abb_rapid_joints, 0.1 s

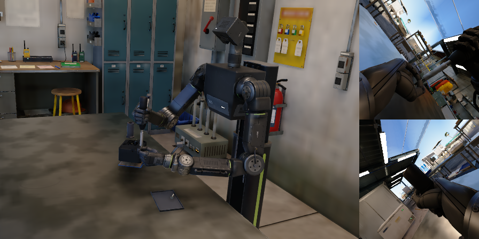R joints 36 9 -38 92 98 -32 26, 515 129 318, -34 94 7, 93 32 16, 0, tips 30 53 87, 16 29 61, 4 28 61, -7 24 58, -17 23 58. L joints 0 13 -16 99 131 -12 -21, 537 74 158, 40 -89 21, -91 -41 -1, 0, tips 15 -34 90, 16 -45 91, 6 -38 53, -8 -36 47, -18 -35 43. Torso joints 716. Base. Camera 1021 1375 699, -43 -86 -28, -90 43 6
T_ROB_R: MoveAbsJ [36.1,9.2,-38.5,92.0,97.7,-32.2,26.1], vmax, fine, tool0;
T_ROB_R: g_MoveTo 0.0;
T_ROB_R: Set_thumb [30.1,52.9,86.7];
T_ROB_R: Set_index [16.4,28.7,61.5];
T_ROB_R: Set_middle [4.4,27.6,61.4];
T_ROB_R: Set_ring [-7.3,23.5,58.3];
T_ROB_R: Set_little [-17.4,23.1,57.5];
T_ROB_L: MoveAbsJ [-0.3,12.7,-16.0,98.6,131.2,-12.2,-21.0], vmax, fine, tool0;
T_ROB_L: g_MoveTo 0.0;
T_ROB_L: Set_thumb [15.2,-34.4,89.7];
T_ROB_L: Set_index [16.1,-45.2,90.6];
T_ROB_L: Set_middle [5.5,-37.8,52.6];
T_ROB_L: Set_ring [-8.1,-35.7,47.4];
T_ROB_L: Set_little [-18.1,-34.8,43.0];
Set_torso [715.8];
Set_base [0.0,0.0,0.0];

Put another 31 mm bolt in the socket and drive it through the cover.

T_ROB_R: MoveAbsJ [36.3,9.4,-38.7,92.2,97.3,-32.2,26.6], vmax, fine, tool0;
T_ROB_R: Set_thumb [28.1,63.2,80.2];
T_ROB_R: Set_index [18.1,37.7,43.5];
T_ROB_R: Set_middle [4.2,35.6,45.4];
T_ROB_R: Set_ring [-8.6,34.5,42.4];
T_ROB_R: Set_little [-19.3,34.0,38.7];
T_ROB_L: MoveAbsJ [-1.9,11.5,-17.3,101.6,130.4,-4.7,-20.1], vmax, fine, tool0;
T_ROB_L: Set_thumb [17.9,-46.4,83.5];
T_ROB_L: Set_index [19.0,-31.6,80.2];
T_ROB_L: Set_middle [5.5,-37.8,52.5];
T_ROB_L: Set_ring [-8.3,-35.1,47.9];
T_ROB_L: Set_little [-17.7,-34.1,43.1];
Set_base [0.0,0.1,0.0];
